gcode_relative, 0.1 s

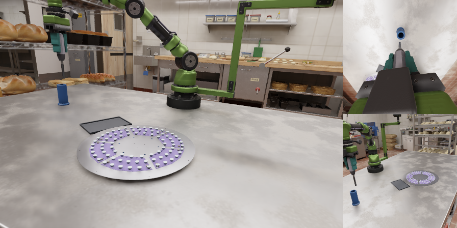R 303 -449 241, -1 0 -100, -97 -25 1, 30. Camera 933 319 263, -88 -36 -30, -39 92 5

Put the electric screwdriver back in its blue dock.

G91 G1 X-0.5 Y-4.6 Z-13.8 A0.0 B0.0 C0.0 S0.7
